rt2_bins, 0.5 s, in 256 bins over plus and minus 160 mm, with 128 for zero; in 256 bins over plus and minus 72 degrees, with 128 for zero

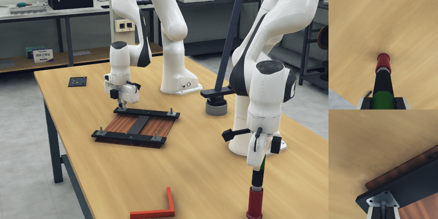R 410 -143 50, 1 0 -100, -39 92 0, 7. L 271 734 181, 3 -1 -100, -70 -72 -1, 30. Camera 908 1616 789, -34 -86 -39, -93 38 -1

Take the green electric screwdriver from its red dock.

0 128 128 132 128 128 128 172 128 128 133 128 128 128 254
